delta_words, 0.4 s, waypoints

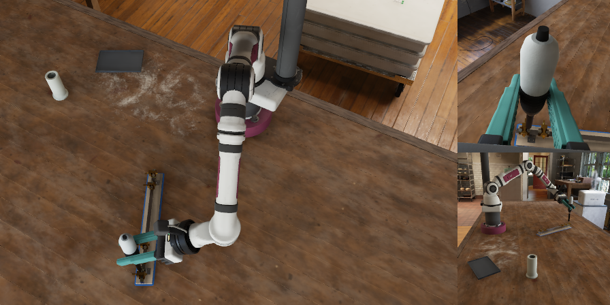R -231 930 358, -89 46 -2, -2 0 100, 30. Camera 1848, -1 84 55, 100 1 0

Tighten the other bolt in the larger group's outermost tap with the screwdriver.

R right 2 down 8 away 2 close 30
